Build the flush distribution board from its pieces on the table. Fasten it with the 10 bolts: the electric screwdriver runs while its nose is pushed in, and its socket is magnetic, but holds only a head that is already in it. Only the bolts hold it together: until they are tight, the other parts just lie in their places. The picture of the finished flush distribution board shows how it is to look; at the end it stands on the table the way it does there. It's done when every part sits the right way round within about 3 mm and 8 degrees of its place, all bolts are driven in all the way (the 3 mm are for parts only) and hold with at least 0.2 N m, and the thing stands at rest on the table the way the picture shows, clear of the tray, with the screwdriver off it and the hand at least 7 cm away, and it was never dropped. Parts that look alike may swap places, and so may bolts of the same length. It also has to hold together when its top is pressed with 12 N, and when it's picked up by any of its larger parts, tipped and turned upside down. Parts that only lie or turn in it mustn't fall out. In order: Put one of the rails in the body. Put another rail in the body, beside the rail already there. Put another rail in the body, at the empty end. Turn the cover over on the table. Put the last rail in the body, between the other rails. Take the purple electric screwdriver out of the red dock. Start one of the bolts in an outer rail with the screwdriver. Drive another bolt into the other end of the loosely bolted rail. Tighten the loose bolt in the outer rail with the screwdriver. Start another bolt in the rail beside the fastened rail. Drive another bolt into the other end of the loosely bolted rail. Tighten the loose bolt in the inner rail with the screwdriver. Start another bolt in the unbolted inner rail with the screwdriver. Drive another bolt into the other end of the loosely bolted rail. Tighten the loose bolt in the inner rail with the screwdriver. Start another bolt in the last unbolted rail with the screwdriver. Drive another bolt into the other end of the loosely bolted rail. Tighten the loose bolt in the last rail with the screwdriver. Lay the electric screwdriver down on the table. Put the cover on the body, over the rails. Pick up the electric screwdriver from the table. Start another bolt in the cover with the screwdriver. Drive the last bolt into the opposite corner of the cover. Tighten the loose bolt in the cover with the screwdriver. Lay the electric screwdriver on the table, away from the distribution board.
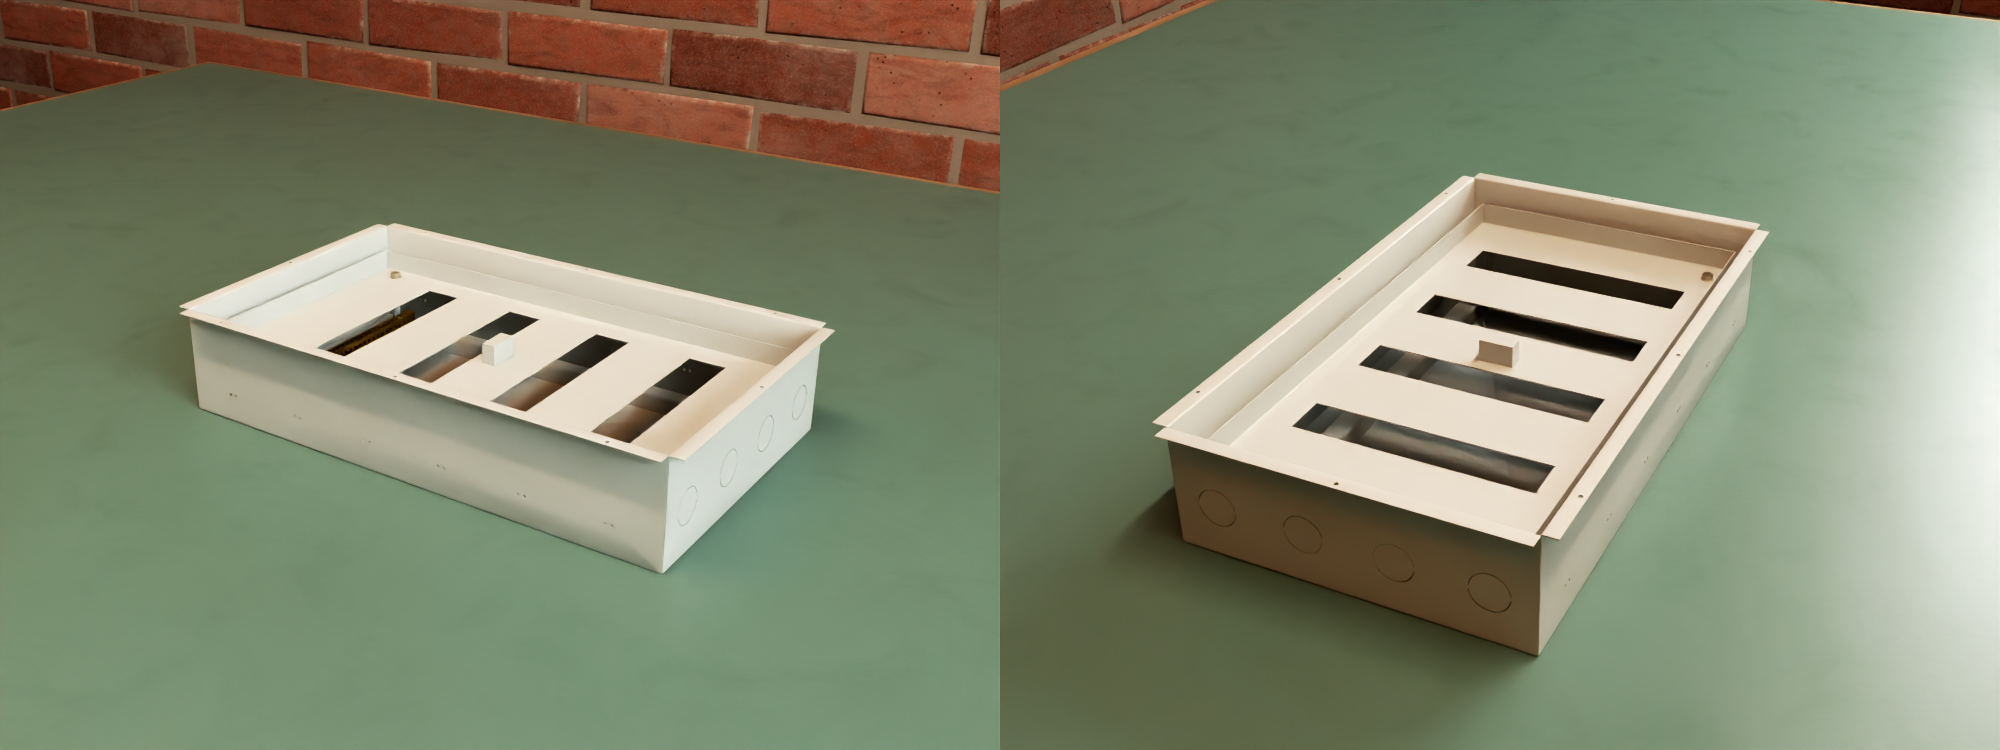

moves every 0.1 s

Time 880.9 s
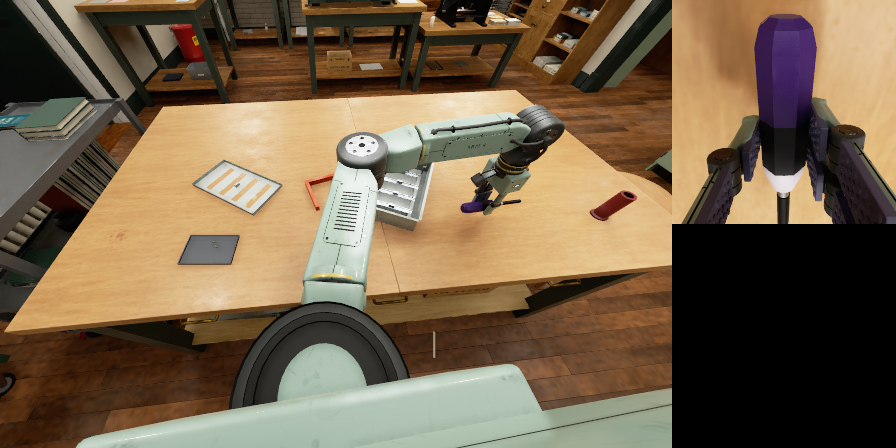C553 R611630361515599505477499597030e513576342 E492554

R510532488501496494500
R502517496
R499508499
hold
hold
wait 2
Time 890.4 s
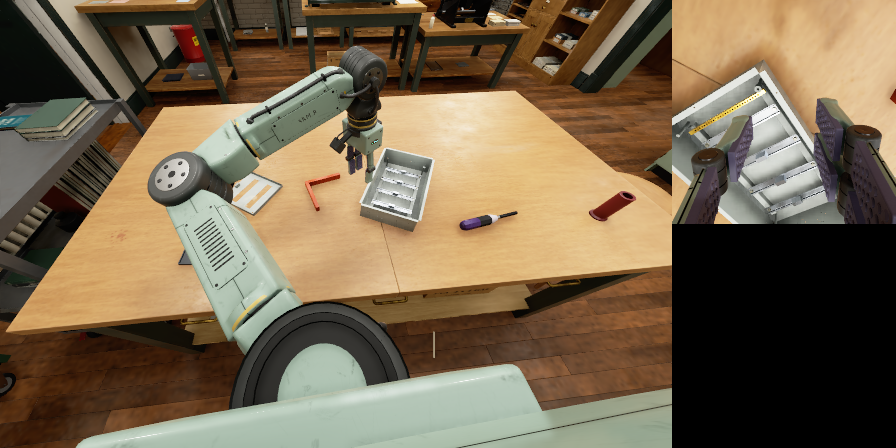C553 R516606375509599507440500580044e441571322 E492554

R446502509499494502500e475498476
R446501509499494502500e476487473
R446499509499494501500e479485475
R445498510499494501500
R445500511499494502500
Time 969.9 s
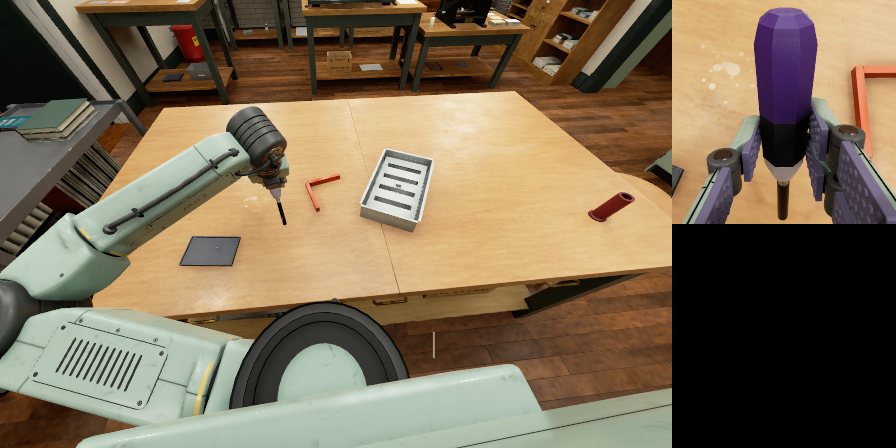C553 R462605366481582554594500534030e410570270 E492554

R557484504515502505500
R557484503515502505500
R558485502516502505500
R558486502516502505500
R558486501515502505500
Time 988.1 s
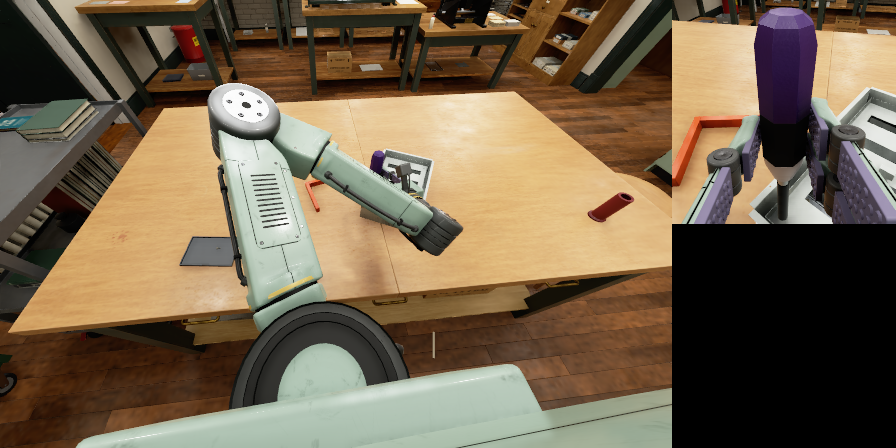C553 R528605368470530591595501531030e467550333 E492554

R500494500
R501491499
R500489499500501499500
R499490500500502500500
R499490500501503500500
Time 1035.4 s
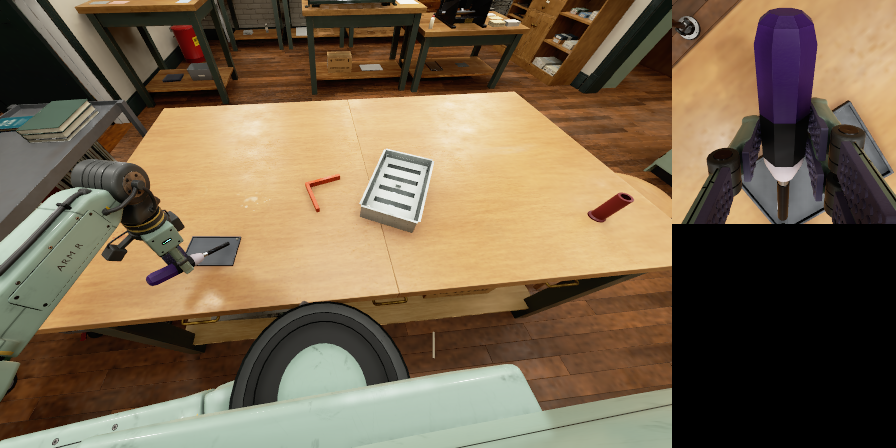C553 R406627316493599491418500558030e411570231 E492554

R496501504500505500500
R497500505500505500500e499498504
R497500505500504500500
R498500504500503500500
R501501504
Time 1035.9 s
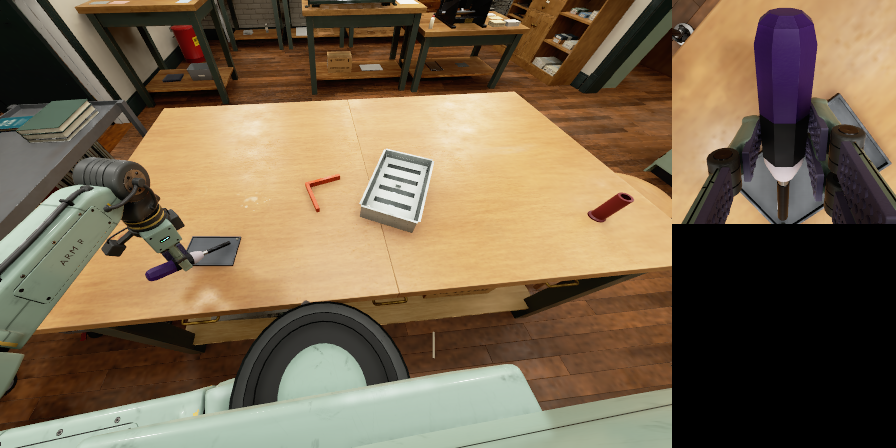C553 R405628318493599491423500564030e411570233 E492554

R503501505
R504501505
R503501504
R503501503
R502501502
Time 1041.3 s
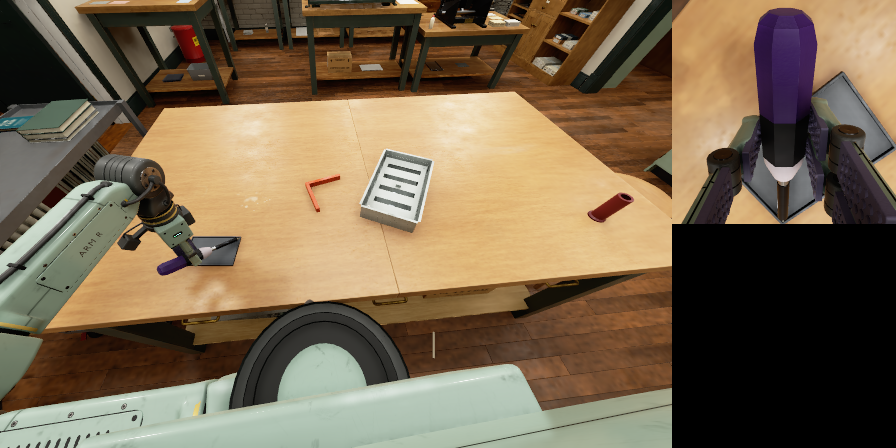C553 R408630322492599491423500563030e410571238 E492554

R502500502
R503501502
R503501503
R503501503
hold
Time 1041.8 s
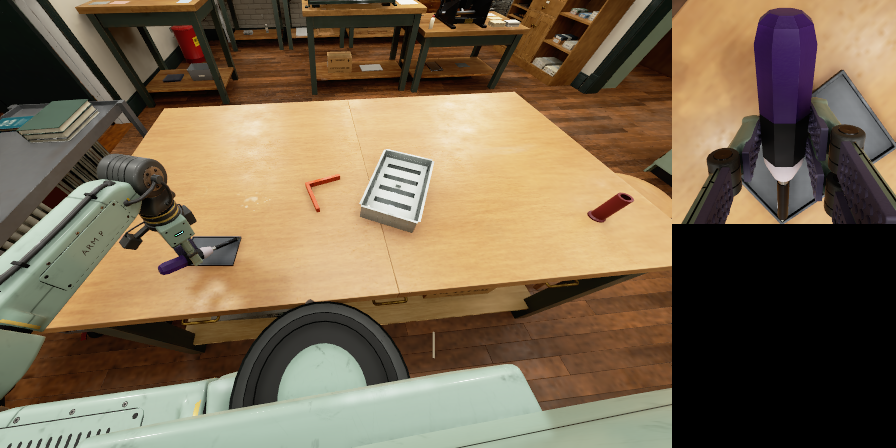C553 R408630323492599491423500563030e410571238 E492554

R503501502
hold
hold
hold
R503501503
hold
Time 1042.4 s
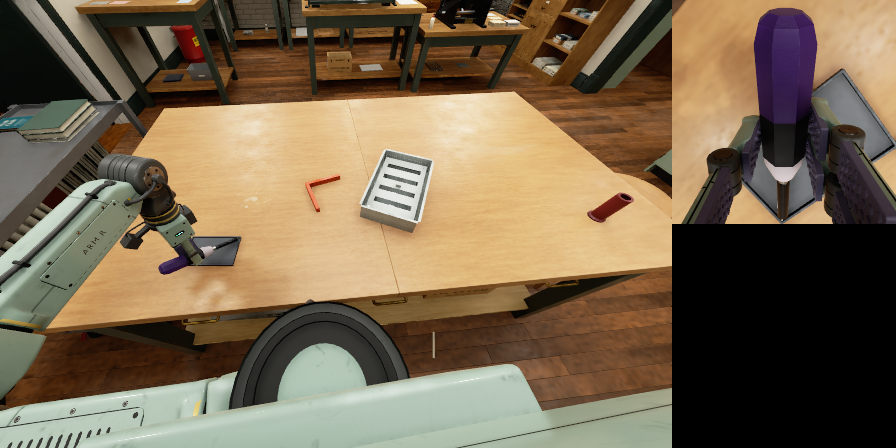C553 R409630323492599491423500563030e410571239 E492554

hold
hold
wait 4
R501500501
R500498500
R497496496
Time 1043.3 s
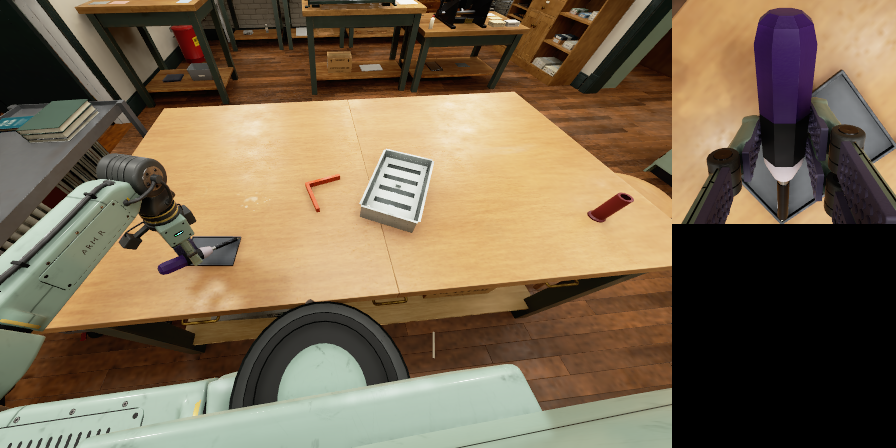C553 R408630323492599490423500563030e410571238 E492554

R494494492
R490493488
R489493487
R492495491
R496497496
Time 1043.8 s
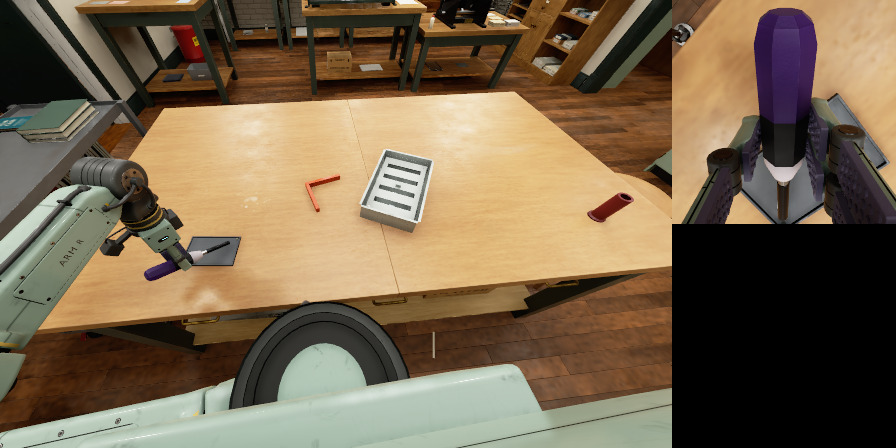C553 R404627318493599491423500564030e411571233 E492554

hold
hold
hold
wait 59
R498499502500502500500
R497500504500504500500
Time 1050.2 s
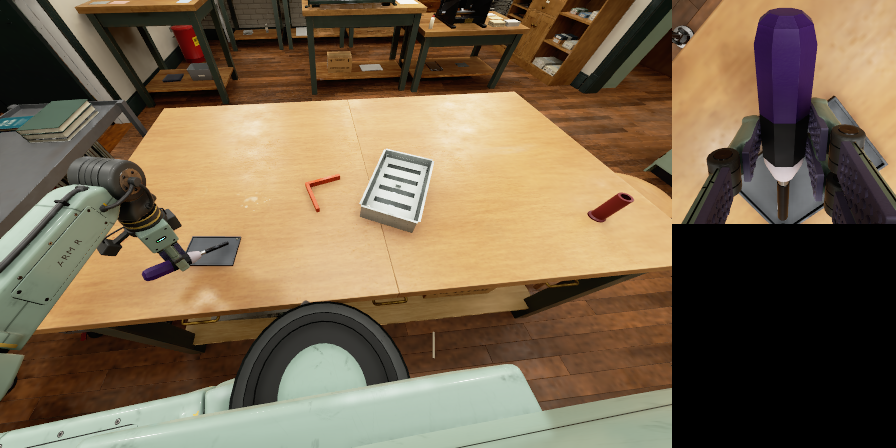C553 R403627318493599491424500565030e411570233 E492554

R497500505500505500500
R497500505500505500500
R497500504501504500500
R500501504e500498502
R503501504
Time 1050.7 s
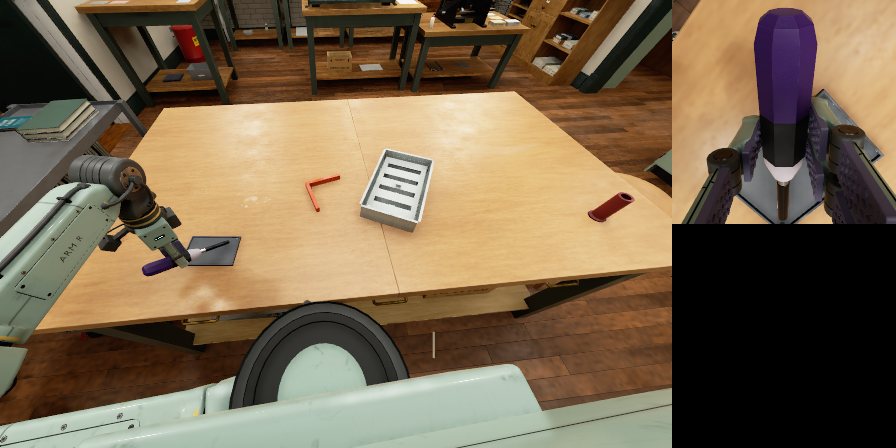C553 R402628320492599492428500570030e410570235 E492554

R505500504
R504500503
R503501503
R503502502
R502502502
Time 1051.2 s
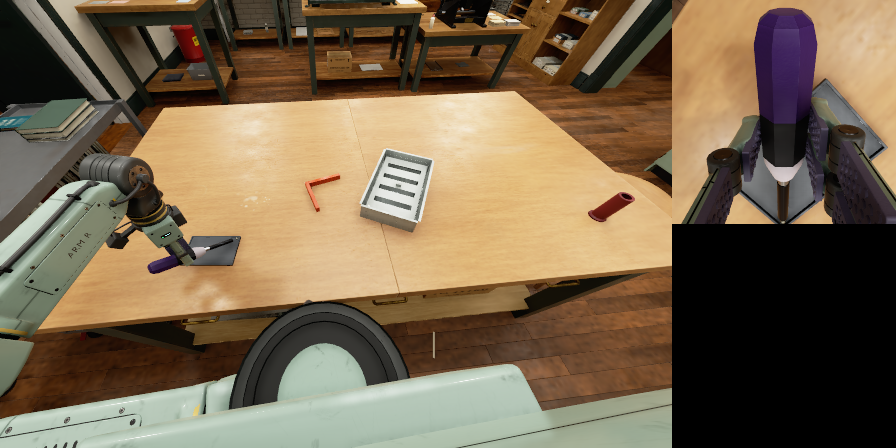C553 R404629322492599492428500570030e410570236 E492554

R501502501
R500502500
R500502500
R500501500
R500501500
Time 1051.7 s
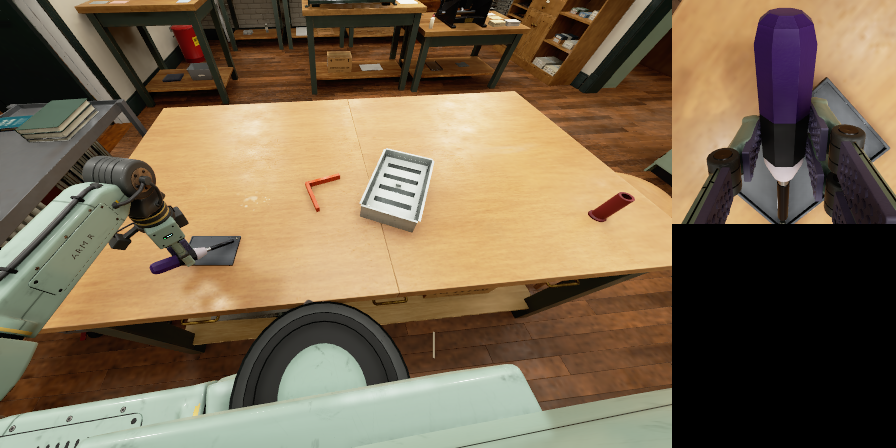C553 R404630322492599493428500570030e410571237 E492554

R500499500
hold
hold
hold
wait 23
R501499501
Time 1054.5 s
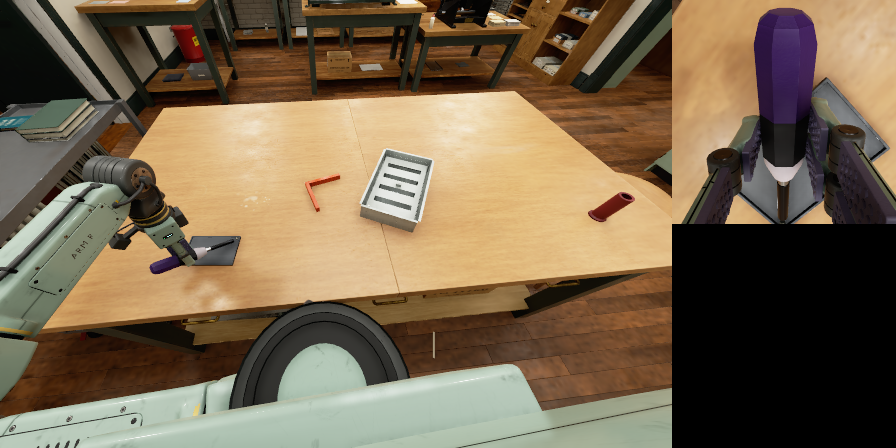C553 R404630322492599492428500570030e410571237 E492554

R503498502
R504499503
R504499503
R503500502
hold
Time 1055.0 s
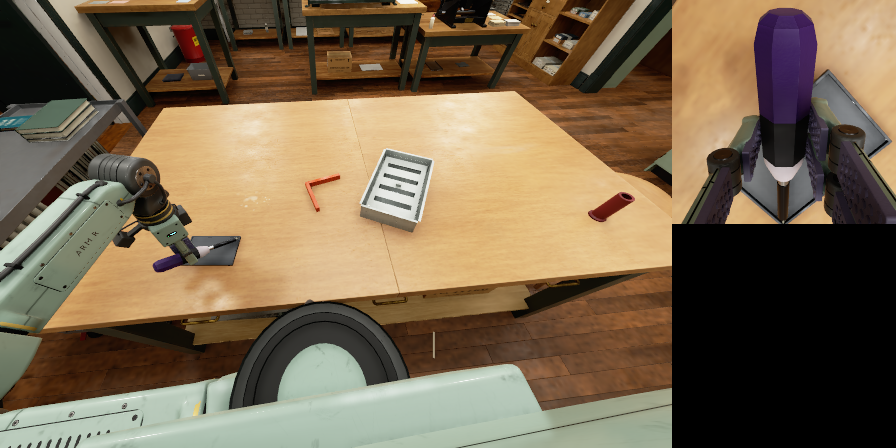C553 R406630323492599492428500570030e410571238 E492554

hold
R500499500499499500500
hold
hold
hold
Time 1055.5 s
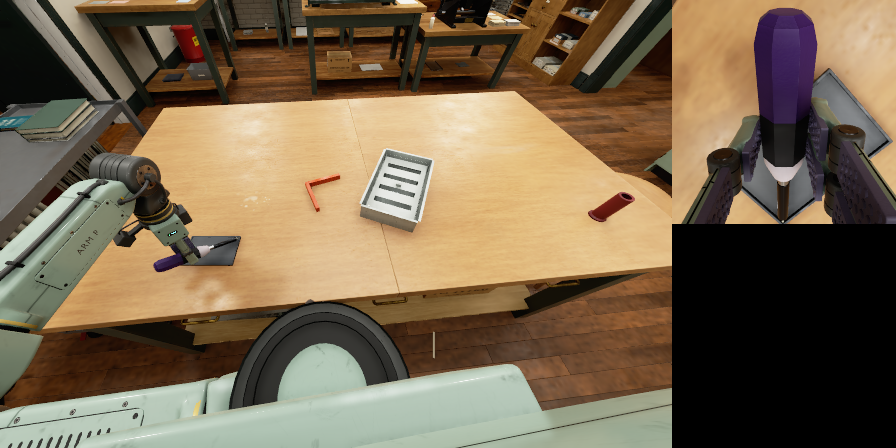C553 R406630324493599492428500569030e410571238 E492554

R501500501500500501500
R502500502
R503500503
hold
R503501503
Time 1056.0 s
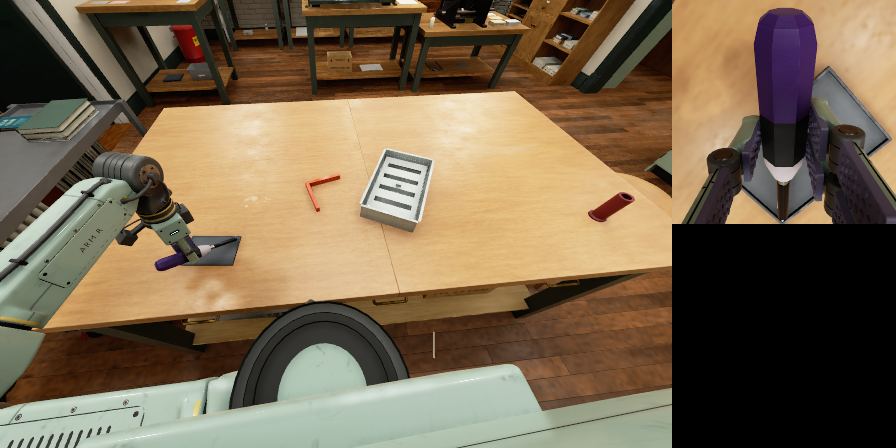C553 R407630324492599492428500569030e409571239 E492554

hold
R502501503
R502501503
R503501503
hold
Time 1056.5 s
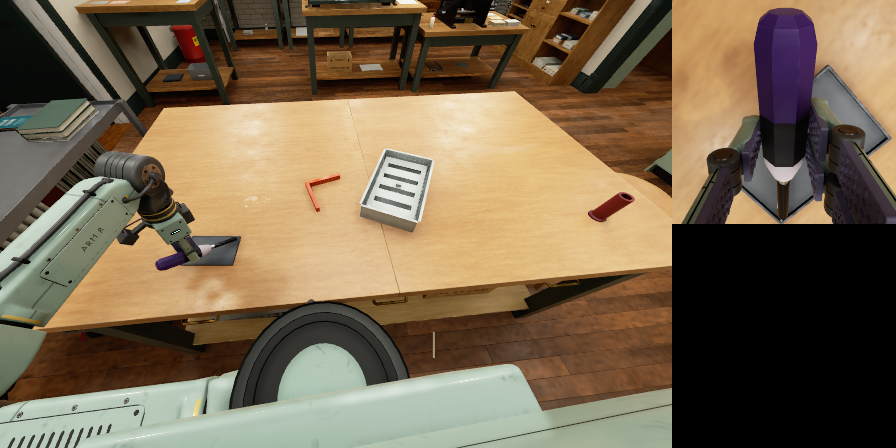C553 R407630325491599491428500569030e409571240 E492554

R503501503
hold
R503501503
hold
hold
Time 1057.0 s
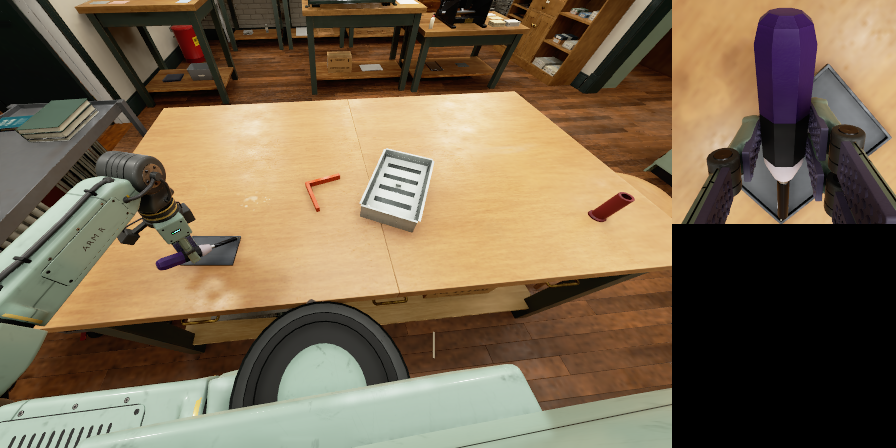C553 R407630325491599491428500569030e409571240 E492554

hold
R504501503
hold
hold
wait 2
R502500502
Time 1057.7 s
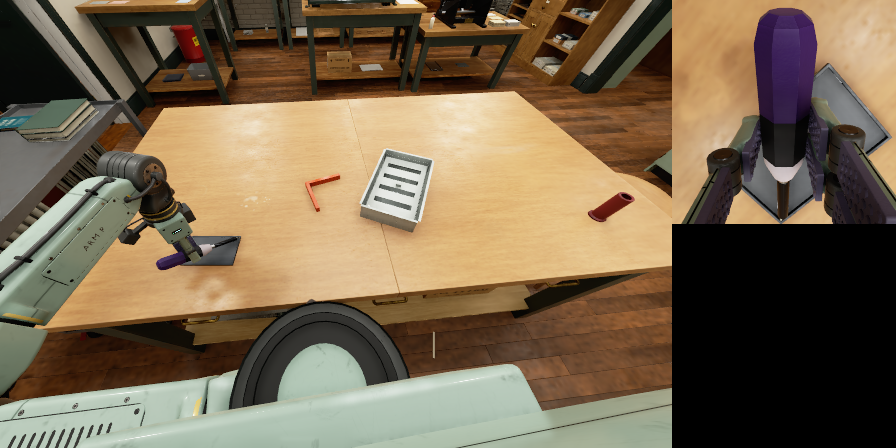C553 R407630325491599491427499569030e409571240 E492554

R500499500
R498496497
R494494493
R490492490
R488492488
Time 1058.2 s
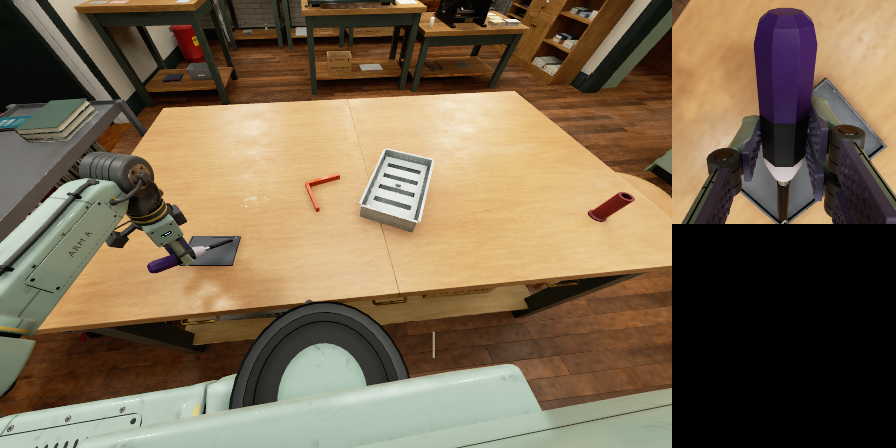C553 R404627321492599492428500569030e410571237 E492554

R490494489
R494497494
hold
R500499500
hold
hold
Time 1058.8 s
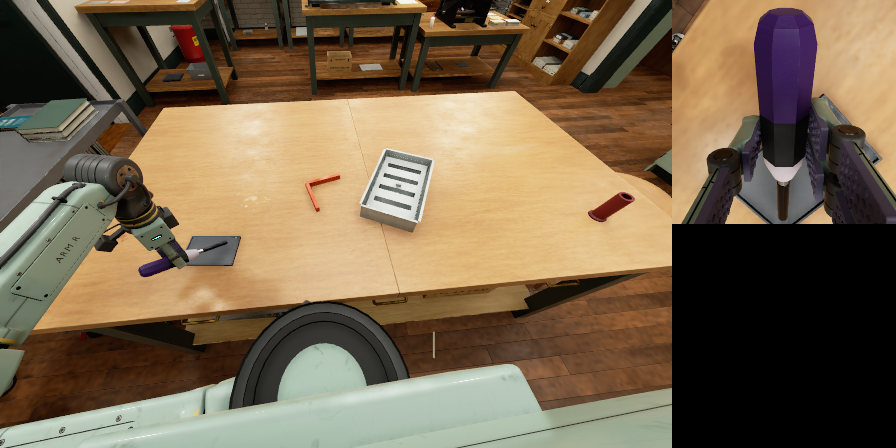C553 R402627319492599492428500569030e410570234 E492554

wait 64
R500499501500501500500
R496500507500507500500
R491500515500514500500e498498512
R487501522500520500500
R485500526500524500500
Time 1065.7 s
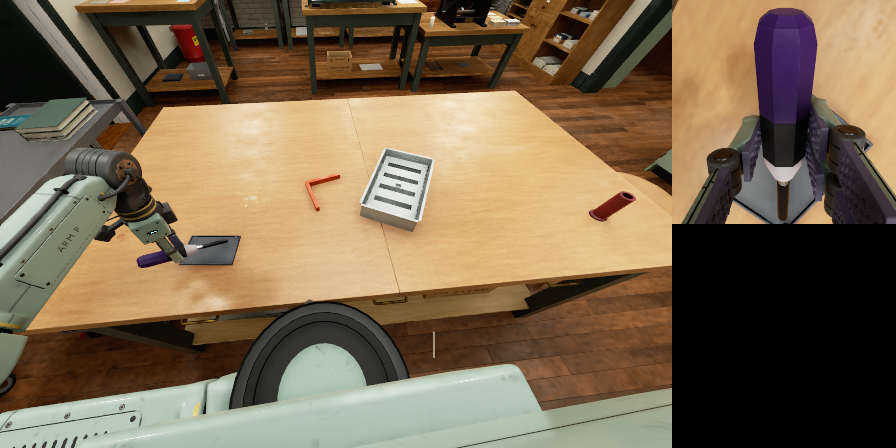C553 R398626325491599493441500581030e410570239 E492554

R487500525500523500500
R490500521501519501500e498499516
R495499513501511501500
hold
hold
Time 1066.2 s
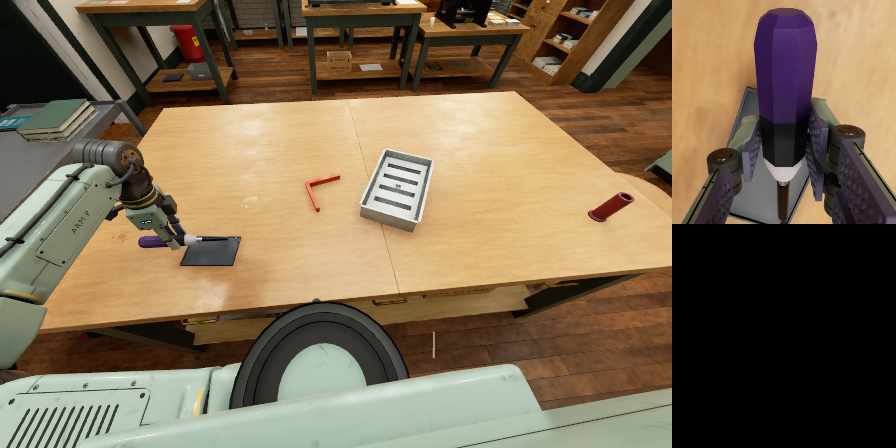C553 R394628334489599496466500594030e409571246 E492554

R500499500500500500500
R500499500
hold
R502500500
R504501500
R505502501
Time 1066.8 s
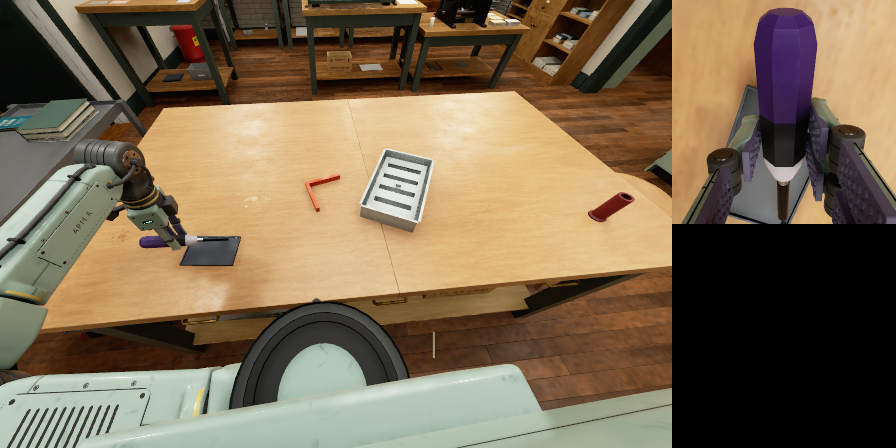C553 R395628334489599496466500594030e409571246 E492554

R505502502
R505502502
R504501502
R503501501
R502501500
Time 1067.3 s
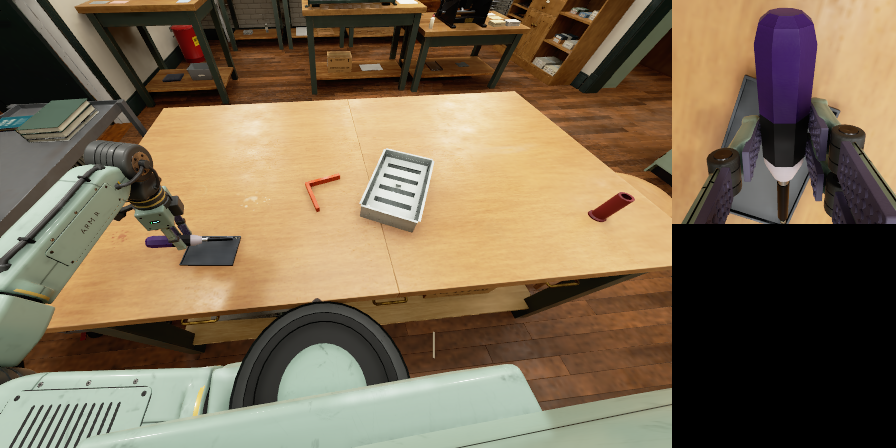C553 R397629335489599496466500594030e409572247 E492554

R501502500
hold
R500499500
R500498500
hold
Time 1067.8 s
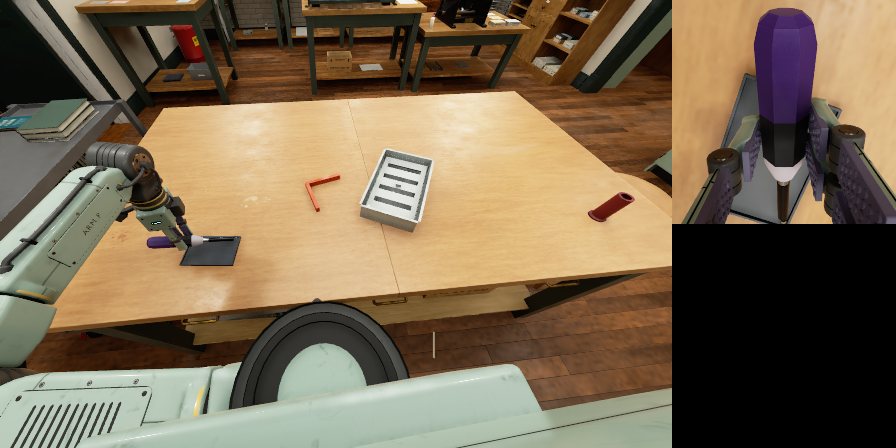C553 R397630334489599496465500594030e409572247 E492554

hold
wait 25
R502499501
R503499502
R503499503
R502499502
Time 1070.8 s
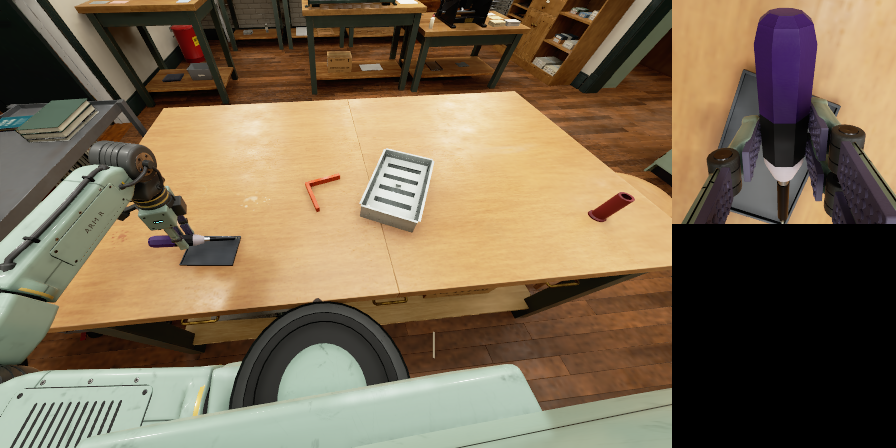C553 R398630335489599496466500594030e408572247 E492554

R501499501
hold
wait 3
R502500500
R504501500500498500500
R504501500
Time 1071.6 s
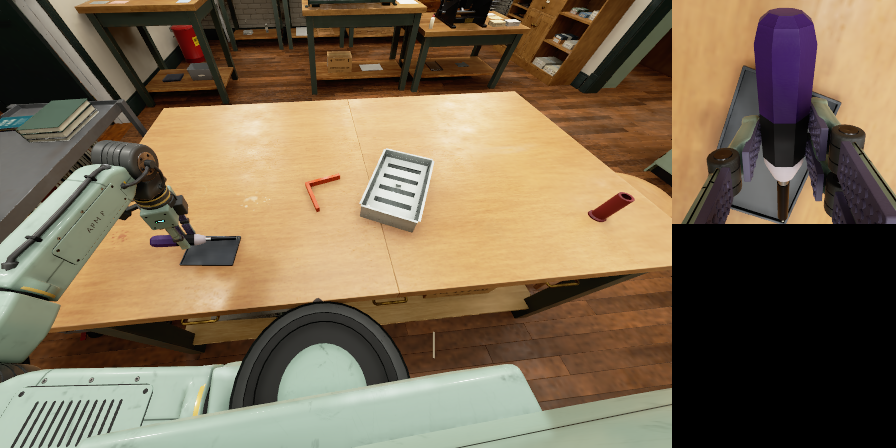C553 R399630335489599496465500594030e408572248 E492554

R504501501
R504502502
R504502502
R504502502
R504502503
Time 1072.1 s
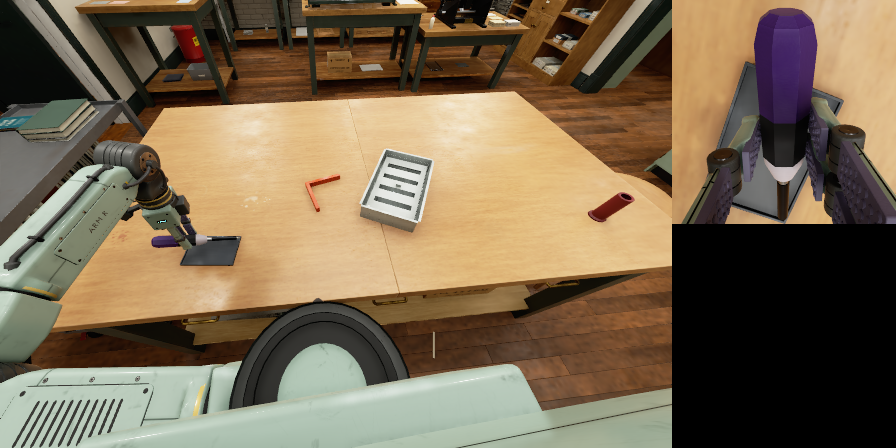C553 R400630335490599496464500593030e408573248 E492554

R502502504501501500500
R502502505501502500500
R502502504501502501500
R503501505501502501500
R503501505500502500500
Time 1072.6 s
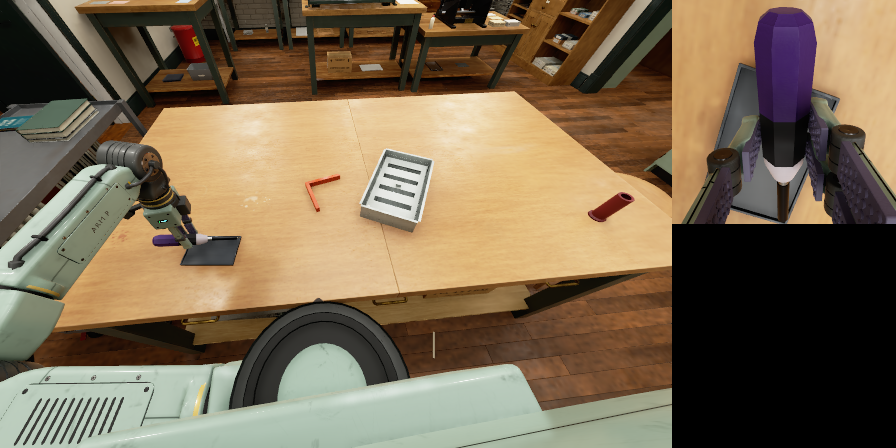C553 R399630336489599496468500595030e408573249 E492554

R503501505500502499500
R503501504501502499500
R503500504501502500500
hold
hold
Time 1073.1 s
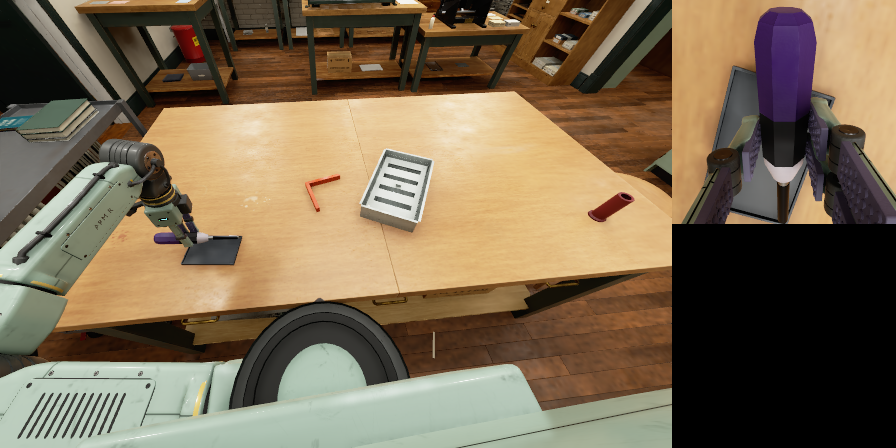C553 R400631338488599496472501596030e408573250 E492554

R502501502
hold
hold
R502500502
R501498499501497500500
R500495495501494500500
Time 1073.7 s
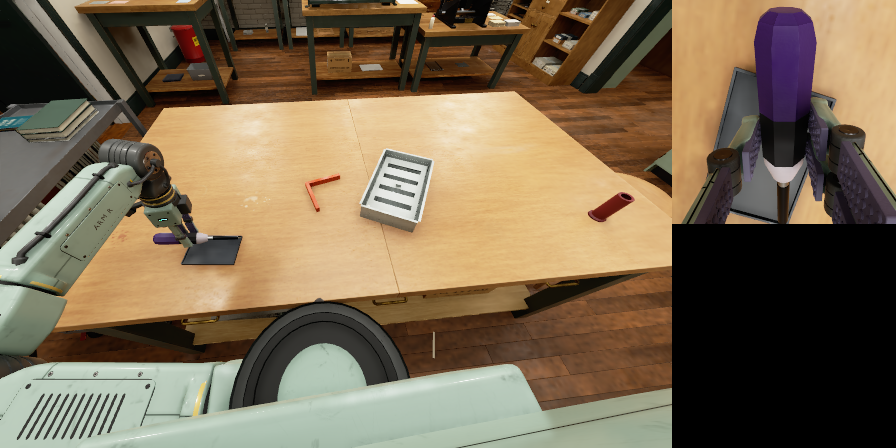C553 R399630337488599496470500595030e408573250 E492554

R495493493501494499500
R488492492
R485493491500499500500
R485493491e501494492
R491495494
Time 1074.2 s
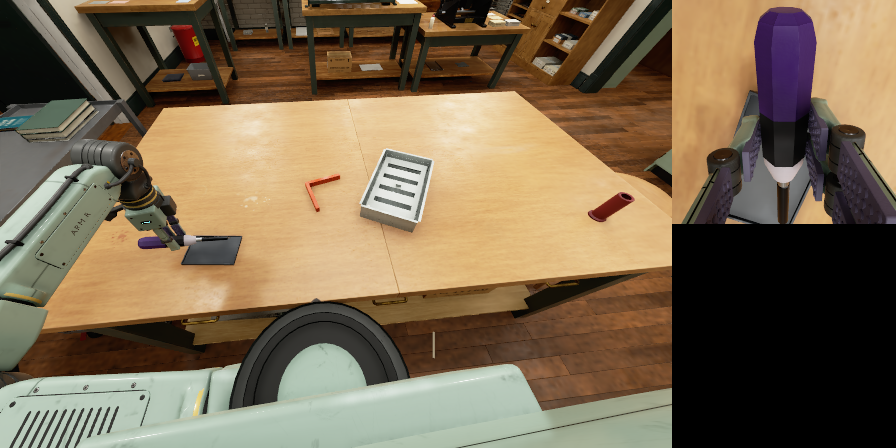C553 R393627333489599496465500594030e409572246 E492554

hold
hold
hold
R500499500
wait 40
R500493501
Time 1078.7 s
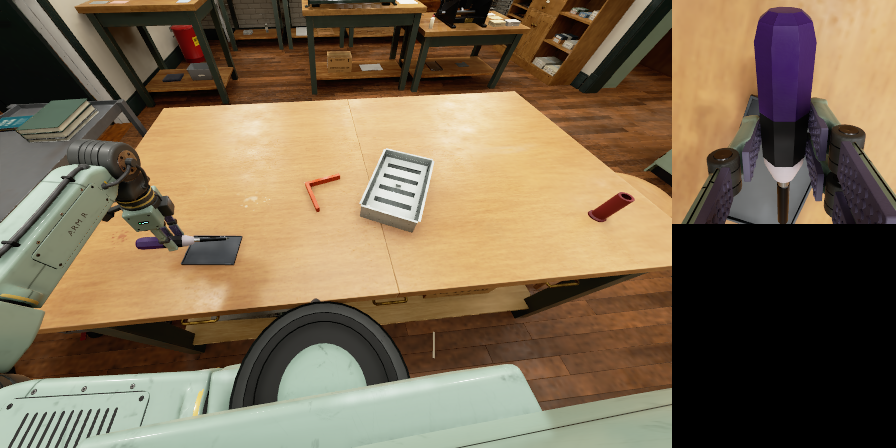C553 R393627333489599496466500594030e409571245 E492554

R501485502500501500500
R514482511499505503500
R532484524498509507500e500484524
R547485535497513509500
R553484537497514510500e504481543
